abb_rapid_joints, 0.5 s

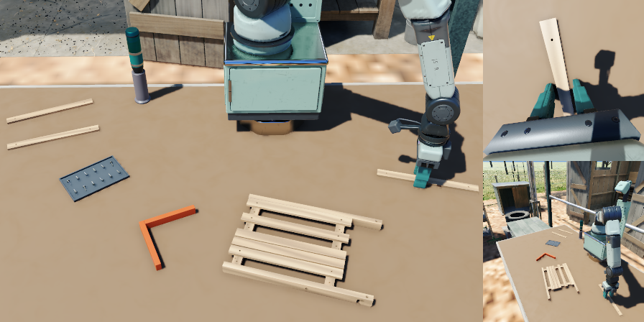R joints -47 60 9 101 -24 20 0, 275 357 12, 0 1 -100, -97 26 0, 36. Camera 1209 -91 915, -74 0 -67, 1 100 0
MoveAbsJ [-47.4,60.5,9.3,101.5,-24.1,19.8,0.1], vmax, fine, tool0;
g_MoveTo 36.0;

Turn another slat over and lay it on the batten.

MoveAbsJ [-47.6,60.4,9.2,101.3,-24.1,20.4,0.2], vmax, fine, tool0;
g_MoveTo 29.9;
